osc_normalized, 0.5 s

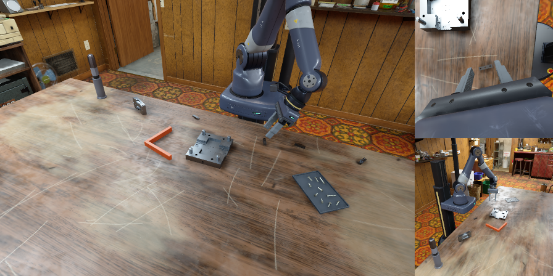R 356 172 821, 15 -45 -88, -94 -33 1, 50. Base. Camera 1108 249 1318, -74 -32 -60, -41 91 2

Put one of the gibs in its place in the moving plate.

[-0.006, 0.027, -0.162, -0.378, -0.147, -0.006, 0.09, 0.000, 0.000, 0.000]
